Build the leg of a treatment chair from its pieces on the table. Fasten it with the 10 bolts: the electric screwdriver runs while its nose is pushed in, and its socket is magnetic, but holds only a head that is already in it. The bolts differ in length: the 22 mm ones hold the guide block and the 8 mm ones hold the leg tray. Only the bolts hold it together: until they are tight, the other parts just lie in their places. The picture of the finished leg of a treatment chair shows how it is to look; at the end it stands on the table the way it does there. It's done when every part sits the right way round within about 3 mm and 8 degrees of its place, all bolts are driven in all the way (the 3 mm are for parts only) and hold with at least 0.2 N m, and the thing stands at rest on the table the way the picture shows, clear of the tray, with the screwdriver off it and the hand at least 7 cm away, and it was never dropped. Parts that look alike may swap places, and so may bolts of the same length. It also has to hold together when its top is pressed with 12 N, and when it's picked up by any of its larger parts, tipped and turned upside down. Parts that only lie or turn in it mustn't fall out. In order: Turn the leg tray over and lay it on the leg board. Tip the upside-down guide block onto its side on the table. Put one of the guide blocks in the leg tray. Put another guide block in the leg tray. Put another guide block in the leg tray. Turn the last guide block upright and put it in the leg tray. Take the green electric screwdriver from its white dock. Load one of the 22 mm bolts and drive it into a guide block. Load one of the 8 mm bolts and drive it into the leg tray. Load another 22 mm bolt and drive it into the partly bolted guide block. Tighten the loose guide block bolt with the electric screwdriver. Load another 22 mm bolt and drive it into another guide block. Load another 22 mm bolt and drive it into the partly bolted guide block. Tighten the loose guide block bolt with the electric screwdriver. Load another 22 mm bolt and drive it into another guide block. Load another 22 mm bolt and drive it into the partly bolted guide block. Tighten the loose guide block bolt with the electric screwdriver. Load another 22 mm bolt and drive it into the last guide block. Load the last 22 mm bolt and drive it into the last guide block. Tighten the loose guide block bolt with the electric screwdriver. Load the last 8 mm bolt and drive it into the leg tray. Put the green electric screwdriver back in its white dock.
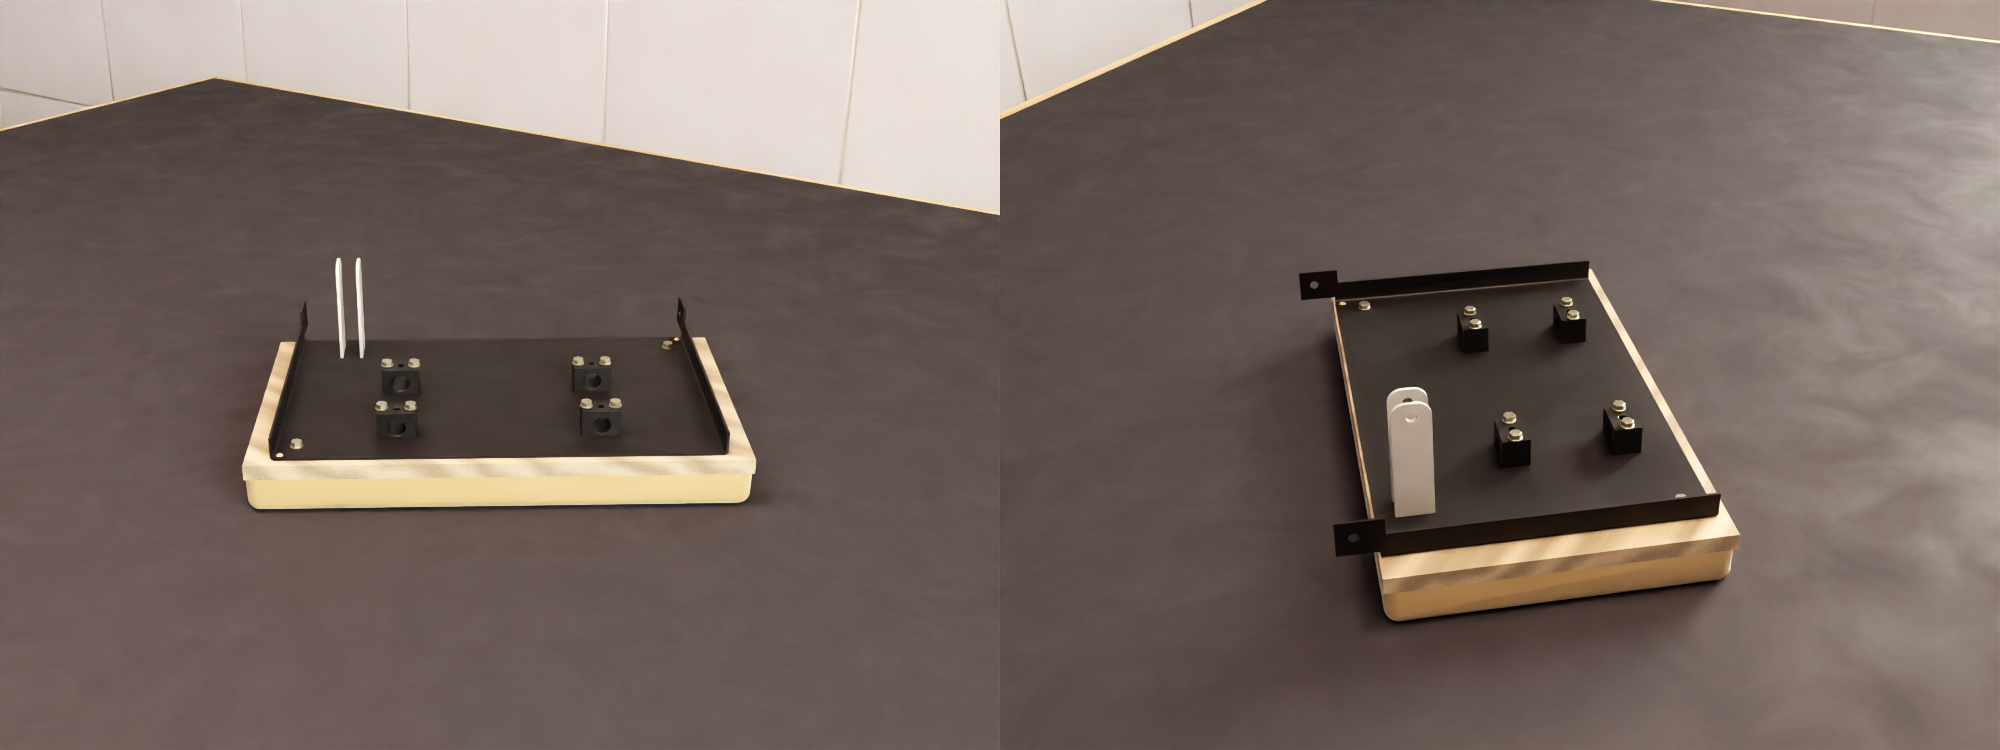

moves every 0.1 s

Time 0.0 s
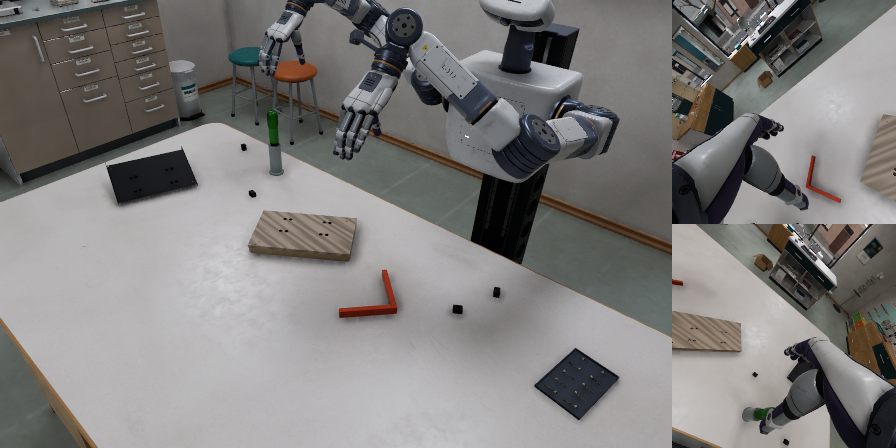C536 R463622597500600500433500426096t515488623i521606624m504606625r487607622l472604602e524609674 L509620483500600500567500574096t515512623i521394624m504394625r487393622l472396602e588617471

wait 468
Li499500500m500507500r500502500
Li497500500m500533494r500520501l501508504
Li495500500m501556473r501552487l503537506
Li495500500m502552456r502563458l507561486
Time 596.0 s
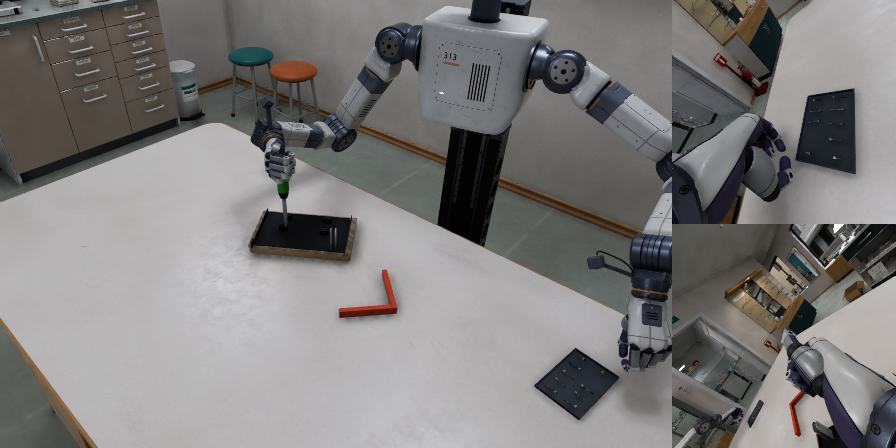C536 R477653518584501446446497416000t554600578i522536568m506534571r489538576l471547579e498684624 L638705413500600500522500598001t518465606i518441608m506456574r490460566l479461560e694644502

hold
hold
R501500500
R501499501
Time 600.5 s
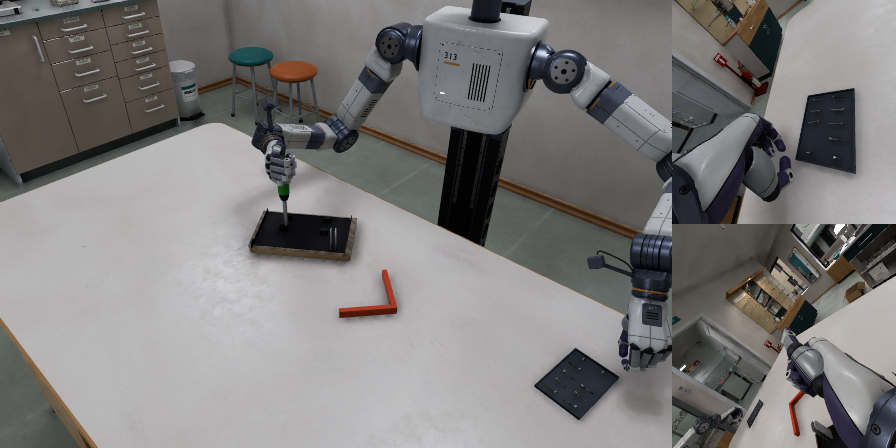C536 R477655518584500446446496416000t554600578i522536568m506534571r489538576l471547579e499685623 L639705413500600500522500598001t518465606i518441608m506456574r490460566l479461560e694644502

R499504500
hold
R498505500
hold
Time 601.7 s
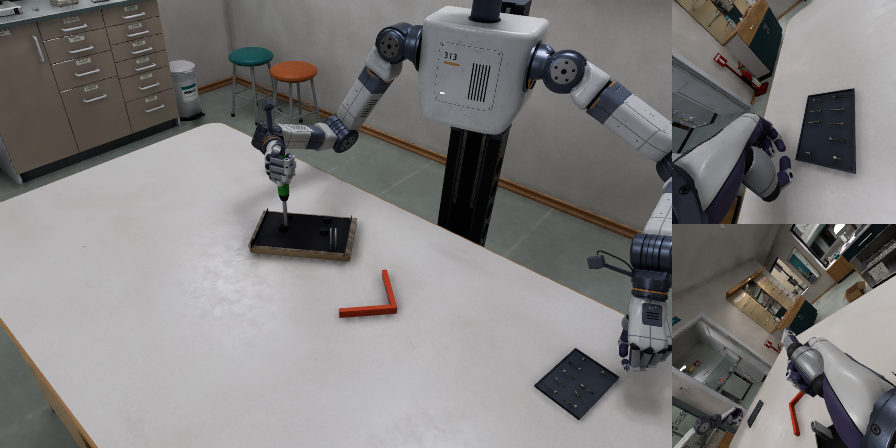C536 R477655518584500446446496416000t554600578i522536568m506534571r489538576l471547579e499685623 L639705413500600500522500598001t518465606i518441608m506456574r490460566l479461560e694644502

hold
hold
hold
hold
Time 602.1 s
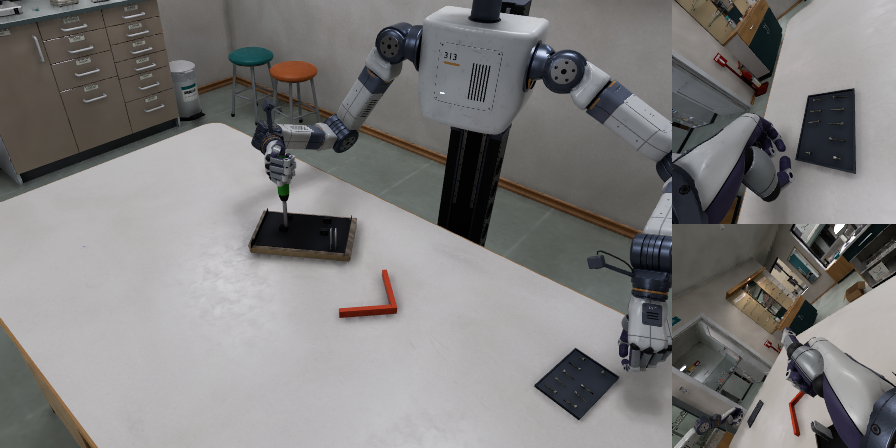C536 R477655518584500446446496416000t554600578i522536568m506534571r489538576l471547579e499685623 L639705413500600500522500598001t518465606i518441608m506456574r490460566l479461560e694644502

hold
hold
hold
hold
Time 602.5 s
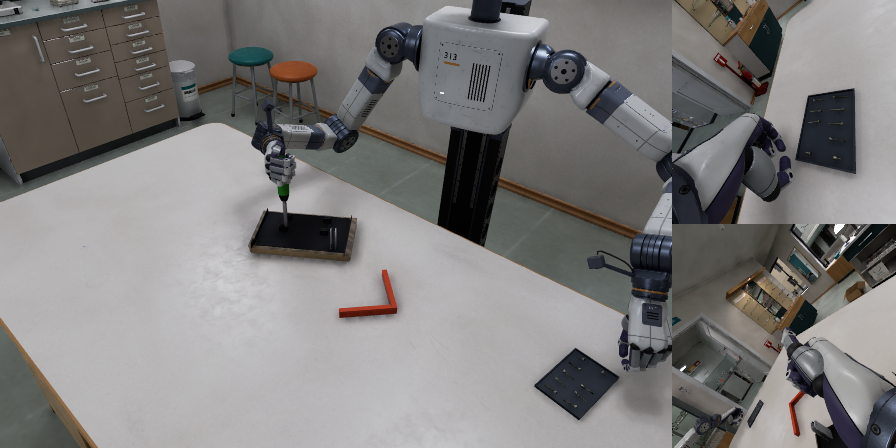C536 R477655518584500446446496416000t554600578i522536568m506534571r489538576l471547579e499685623 L639705413500600500522500598001t518465606i518441608m506456574r490460566l479461560e694644502

hold
hold
R500502500
R500500500500500499500
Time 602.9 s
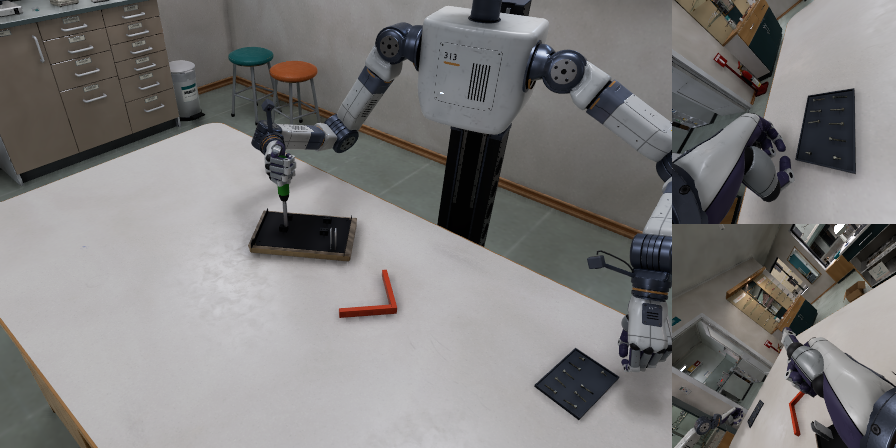C536 R477655518584500446446497416000t554600578i522536568m506534571r489538576l471547579e499685623 L638705413500600500522500598001t518465606i518441608m506456574r490460566l479461560e694644502

R499497500501500500500
R499497499
R496496496502500498500
R489496487507500493500
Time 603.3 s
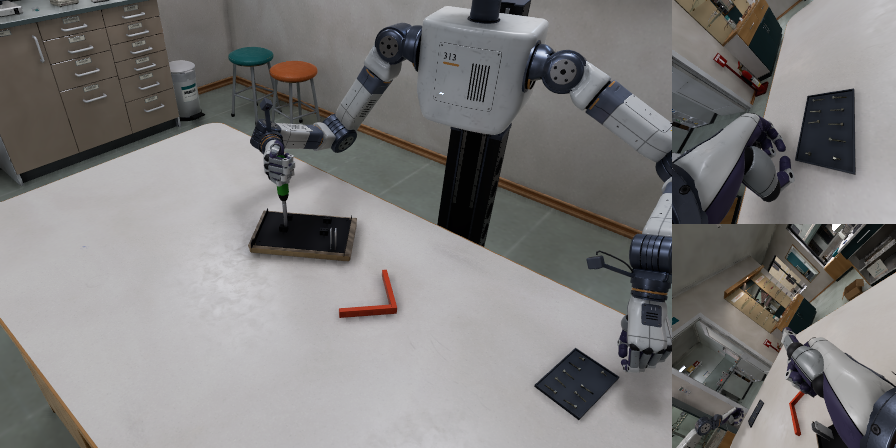C536 R476654517584500446446499416000t554600578i522536568m506534571r489538576l471547579e498685623 L638705413500600500522500598001t518465606i518441608m506456574r490460566l479461560e694644502

R481497479512500489500
R477501475515500487500
R475505474516500487500
R476507474516500487500
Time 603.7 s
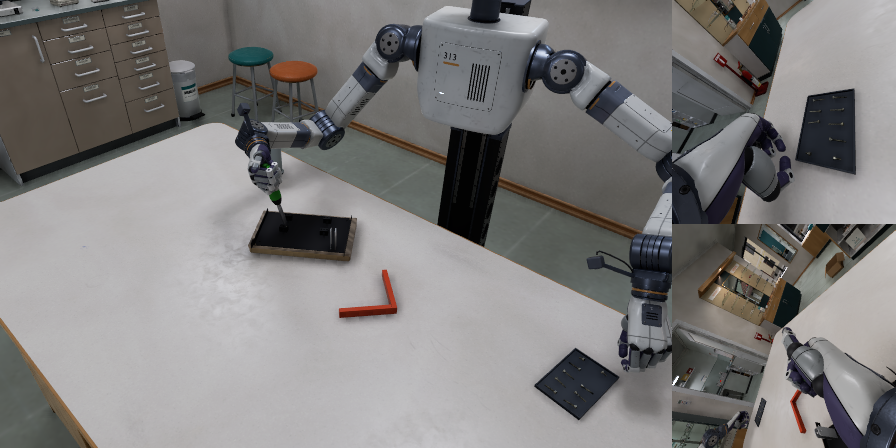C536 R467654507584494446449525418000t554600578i522536568m506534571r489538576l471547579e488679617 L638705413500600500522500598001t518465606i518441608m506456574r490460566l479461560e694644502

R481505478514501489500
R489500488509501494500
R500491499502501500500
R512479512493500507500
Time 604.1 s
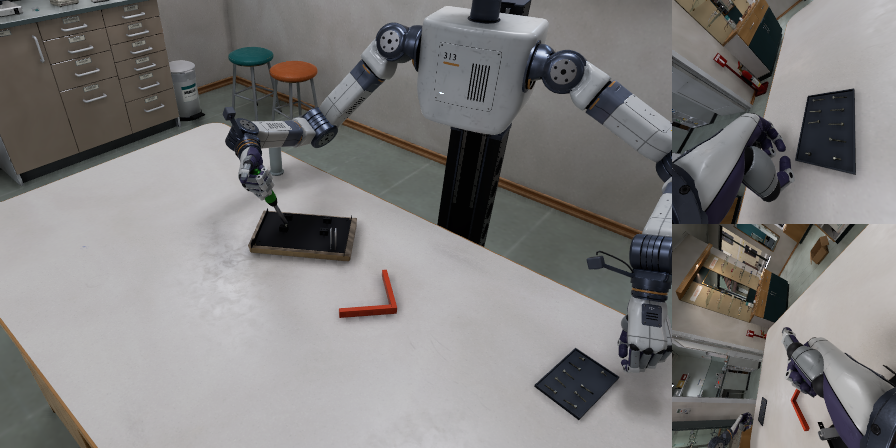C536 R463653503583493445451535421000t554600578i522536568m506534571r489538576l471547579e483675612 L638705413500600500522500598001t518465606i518441608m506456574r490460566l479461560e694644502

R520474521488500512500
R523480526485500514500
R524490526485500514500
R524497526485500514500
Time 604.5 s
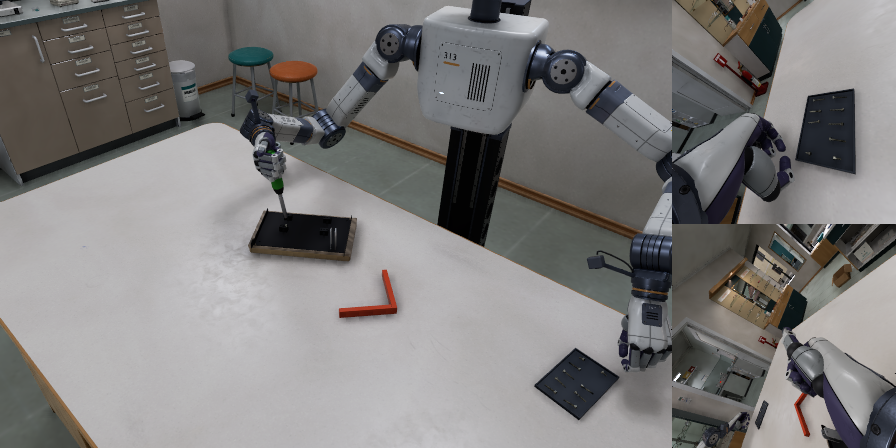C536 R471647512584497446446513417000t554600578i522536568m506534571r489538576l471547579e489679620 L638705413500600500522500598001t518465606i518441608m506456574r490460566l479461560e694644502

R521499523487500513500
R513499515
hold
hold
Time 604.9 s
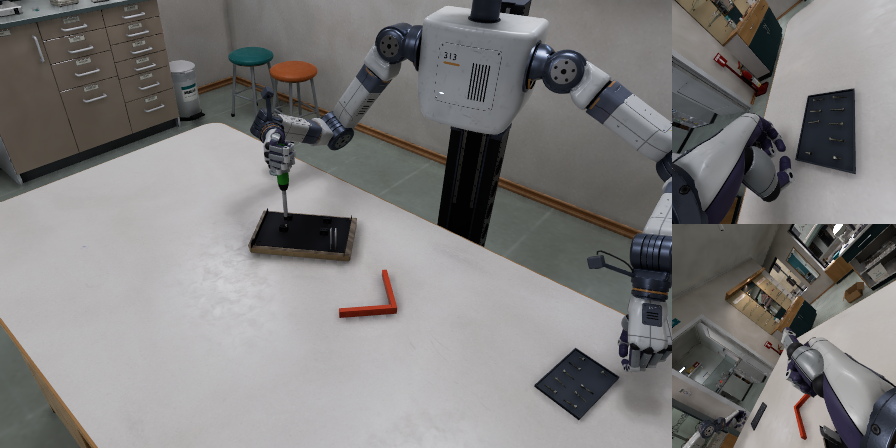C536 R477647518584500445445498416000t554600578i522536568m506534571r489538576l471547579e496683624 L638705413500600500522500598001t518465606i518441608m506456574r490460566l479461560e694644502

R499500499500499500500
hold
hold
R501500500500500501500
hold
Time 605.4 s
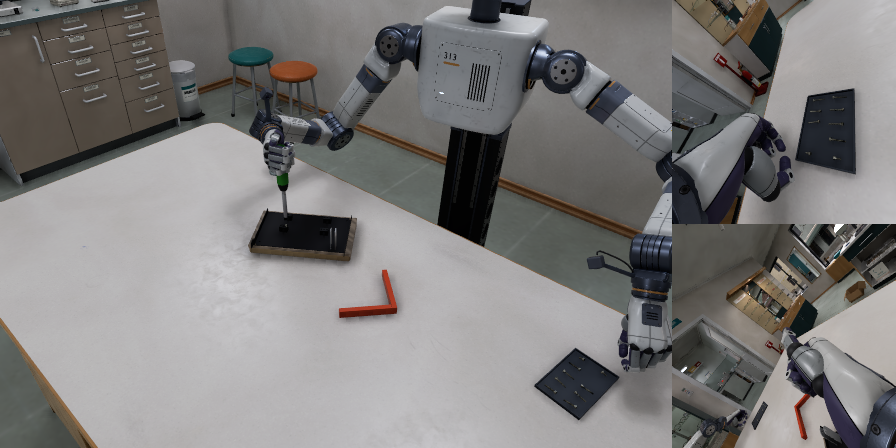C536 R477647518584500446446498416000t554600578i522536568m506534571r489538576l471547579e496683623 L638705413500600500522500598001t518465606i518441608m506456574r490460566l479461560e694644502

hold
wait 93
L500501500t500495500i500505500
L498505501
L496510501
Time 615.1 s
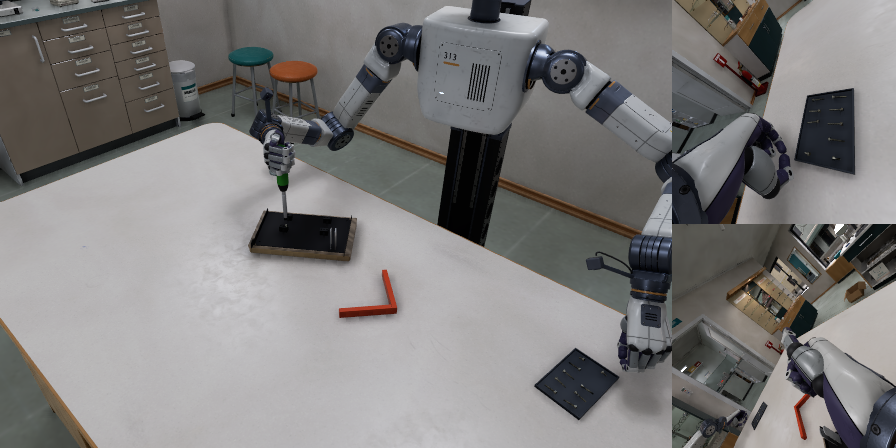C536 R477647518584500446446497416000t554600578i522536568m506534571r489538576l471547579e496683623 L638706413500600500522500598000t518461606i519445608m506456574r490460566l479461560e694644502

L493515502t500497500i501505500
L492517502500499499500t500497500
L494516502t500499500i500501500
L497512501t500498498i500503498m500500499r500500499l500500499
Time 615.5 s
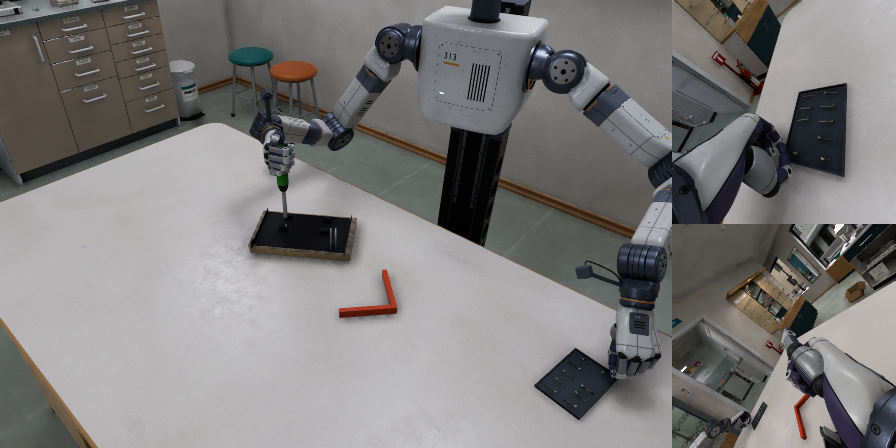C536 R477647518584500446446497416000t554600578i522536568m506534571r489538576l471547579e496683623 L635712414500600500521500598000t518459607i519447609m506456574r490460566l479461560e691648502

L499510501t500497498i500504498m500500497r500500497l500500497
L499507501i501504498
L500506500m500500497r500500497
L500503500m500500497r500500497l500500498
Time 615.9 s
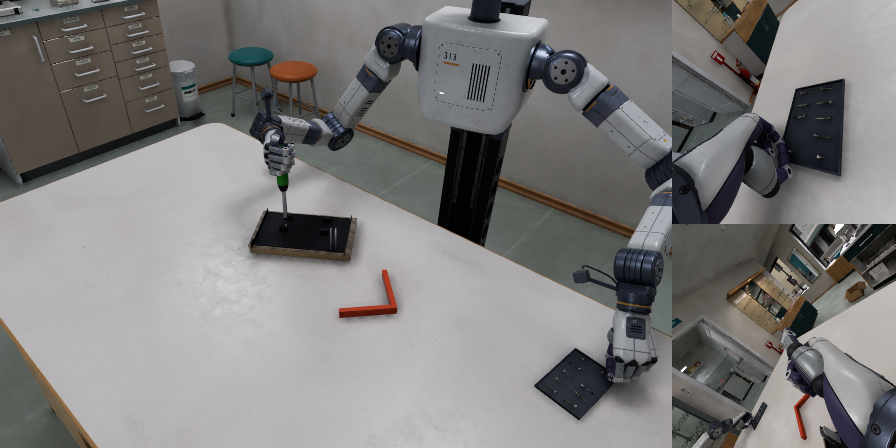C536 R477647518584500446446497416000t554600578i522536568m506534571r489538576l471547579e496683623 L635714414501600500521500598000t517459606i519448608m506456571r490460563l479461557e690650502

L500502500m500500497r500500497l500499498
Lm500500497l500499498
Lr500499498l500499498
Lm500500498
Ll500499499
Lr499499499
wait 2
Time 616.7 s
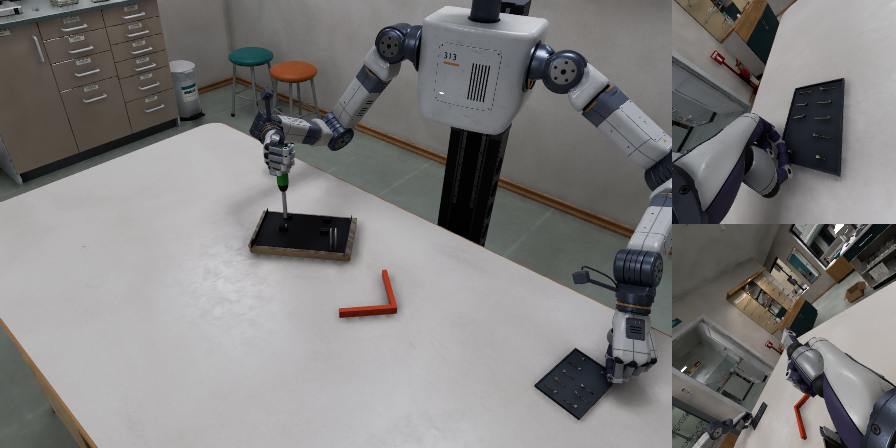C536 R477647518584500446446497416000t554600578i522536568m506534571r489538576l471547579e496683623 L635715414501600500521500598000t517459606i519448608m506456566r490458559l478459553e690650502

L500501500
hold
hold
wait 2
L501499501
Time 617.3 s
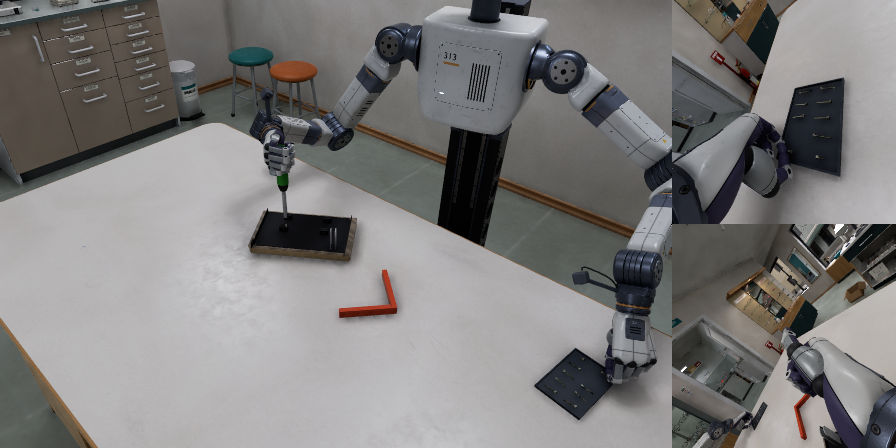C536 R477647518584500446446497416000t554600578i522536568m506534571r489538576l471547579e496683623 L635715414501600500521500598000t517459606i519448608m506456566r490458559l478459553e690650502

L501499501501501501500
L500499501
L498499500
L496500501
